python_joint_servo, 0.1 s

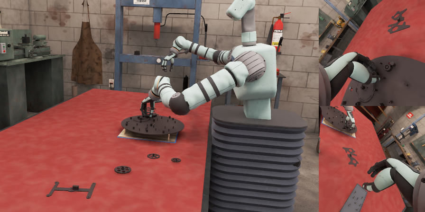R joints 31 81 0 72 137 -100 -21, 489 -527 232, 0 0 -100, 72 70 0, 27, tips 13 20 105, 20 59 106, 5 59 105. L joints 61 26 -57 95 58 -84 69, 519 -26 57, -2 0 -100, -87 48 2, 17, tips 13 -23 105, 20 -53 105, 5 -52 105. Torso joints 213. Base. Camera 241 1485 501, 14 -96 -25, -99 -16 5
right.servo_j([0.538, 1.420, -0.008, 1.248, 2.385, -1.747, -0.362])
right.gripper.move(0.027)
right.move_thumb(0.013, 0.020, 0.105)
right.move_index(0.020, 0.059, 0.106)
right.move_middle(0.005, 0.059, 0.105)
left.servo_j([1.072, 0.452, -0.991, 1.659, 1.015, -1.472, 1.204])
left.gripper.move(0.017)
left.move_thumb(0.013, -0.023, 0.105)
left.move_index(0.020, -0.053, 0.105)
left.move_middle(0.005, -0.052, 0.105)
torso.move(0.213)
base.move(0.000, 0.000, 0.000)

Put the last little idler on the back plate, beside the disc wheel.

right.servo_j([0.540, 1.419, -0.009, 1.247, 2.385, -1.748, -0.362])
left.servo_j([1.078, 0.471, -0.992, 1.647, 1.053, -1.405, 1.080])
left.gripper.move(0.001)
left.move_thumb(0.013, -0.029, 0.105)
left.move_middle(0.006, -0.052, 0.105)
